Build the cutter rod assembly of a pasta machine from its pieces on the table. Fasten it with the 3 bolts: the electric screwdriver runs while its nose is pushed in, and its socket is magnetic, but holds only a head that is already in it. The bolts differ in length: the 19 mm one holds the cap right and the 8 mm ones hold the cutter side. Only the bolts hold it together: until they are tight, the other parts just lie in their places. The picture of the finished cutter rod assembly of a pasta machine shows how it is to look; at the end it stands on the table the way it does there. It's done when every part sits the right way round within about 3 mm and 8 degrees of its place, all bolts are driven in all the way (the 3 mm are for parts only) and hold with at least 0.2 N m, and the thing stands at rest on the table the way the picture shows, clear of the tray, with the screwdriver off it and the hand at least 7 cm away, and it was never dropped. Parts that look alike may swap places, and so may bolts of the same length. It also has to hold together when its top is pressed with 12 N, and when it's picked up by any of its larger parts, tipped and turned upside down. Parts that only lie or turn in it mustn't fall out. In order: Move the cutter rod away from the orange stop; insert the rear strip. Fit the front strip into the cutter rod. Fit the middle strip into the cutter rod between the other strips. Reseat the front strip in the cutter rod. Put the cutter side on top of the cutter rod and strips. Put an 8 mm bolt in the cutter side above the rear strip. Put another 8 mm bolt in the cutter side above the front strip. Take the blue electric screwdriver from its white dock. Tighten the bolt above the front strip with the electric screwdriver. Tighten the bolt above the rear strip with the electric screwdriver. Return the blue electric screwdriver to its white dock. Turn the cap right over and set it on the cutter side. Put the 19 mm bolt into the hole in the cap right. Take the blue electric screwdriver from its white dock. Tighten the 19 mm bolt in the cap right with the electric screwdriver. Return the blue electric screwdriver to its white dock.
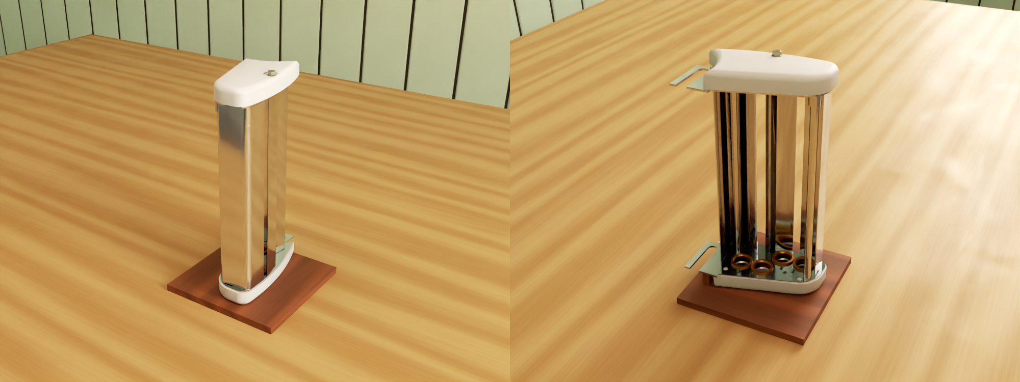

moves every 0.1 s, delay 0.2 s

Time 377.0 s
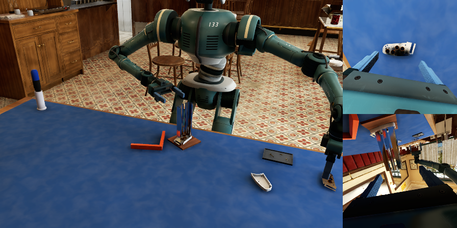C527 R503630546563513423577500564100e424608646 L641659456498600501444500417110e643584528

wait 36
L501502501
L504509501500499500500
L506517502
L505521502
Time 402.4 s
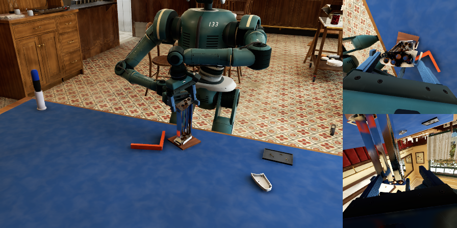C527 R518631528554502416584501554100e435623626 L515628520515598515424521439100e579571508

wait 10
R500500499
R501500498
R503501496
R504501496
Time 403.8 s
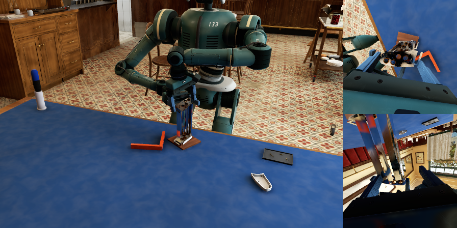C527 R518631528554502416584501554100e435623626 L515628520515598515424521439100e579571508

R503500496
R503500496
R503500496
hold
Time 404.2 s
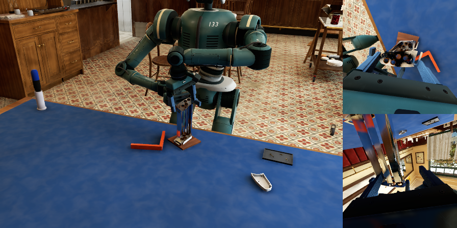C527 R519631526554502416584501554100e436624623 L515628520515598515424521439100e579571508

L499501501
hold
R501501499500499500500 L499501501500501500500
hold
hold
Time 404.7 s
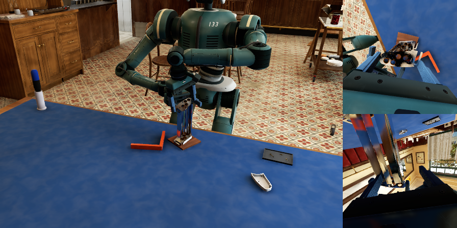C527 R520631526553502415585501553100e437624623 L515628519516598514424521438100e579571508

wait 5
R501500498
hold
hold
hold
hold
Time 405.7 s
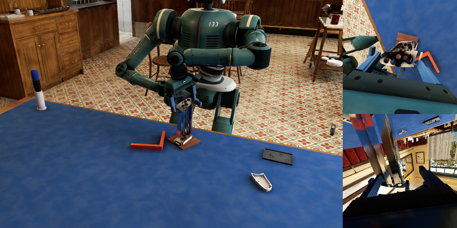C527 R520631526553502415585501553100e437624623 L515628519516598514424521438100e579571508

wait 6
L499501502500501499500
L499501502499501498500
L499501502498501497500
L499501502497501497500
L499501502497501497500
L500501502497501497500
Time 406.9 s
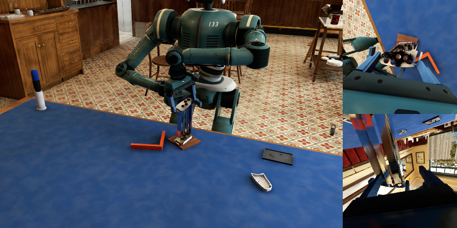C527 R520631526553502415585501553100e437624623 L515628519519598510424522438100e577570509

L500500502497501498500
L499500502498500498500
L499500501499500499500
hold
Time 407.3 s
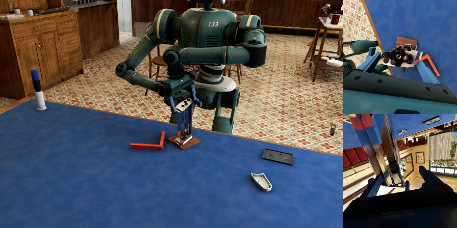C527 R520631526553502415585501553100e437624623 L515628519523597505425521438100e575569509

L499501502
hold
hold
hold
Le500505500
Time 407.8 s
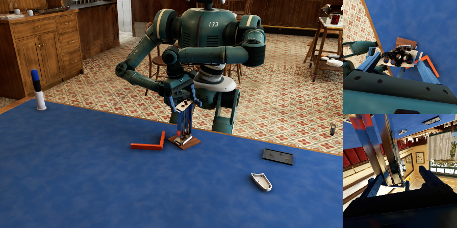C527 R520631526553502415585501553100e437624623 L515628519524597504425521437100e574569509

hold
hold
hold
hold
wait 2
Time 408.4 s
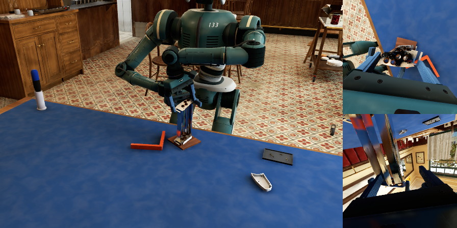C527 R520631526553502415585501553100e436624622 L515628519524597504425521437100e574570509

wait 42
L500501501501501500507
L500501501501502500500
L501501500501503501500
L501501500501503501500
L502501500501503500500
L501502500500502501507
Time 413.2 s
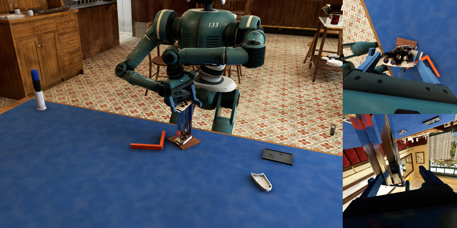C527 R520631525553502416584501554100e436624622 L515628519523597503423521440101e575570509

L501502500499501502500
L501502501498500503500
L501502501498499503500
L500502501498499503500
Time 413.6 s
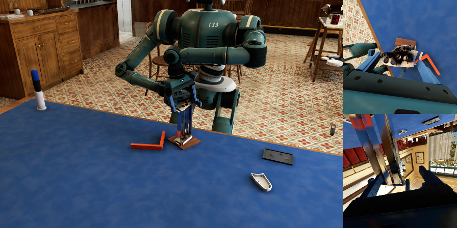C527 R520631525554502416584501554100e436624622 L515628519521598501422518441101e577570509

L500502501498498503500
L500502501498498503500
L500502501498498502500
L501502501499499502500
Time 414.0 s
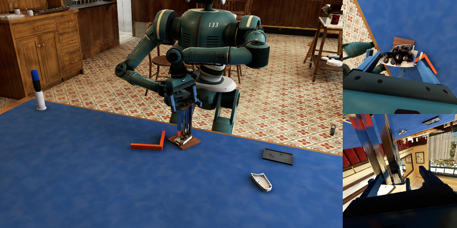C527 R520631526554502416584501554100e436624622 L515629519516599498422511438101e579570508

L501502500499499502500
L501501500499500502500
L501502500499500501500
L500502500499500501500
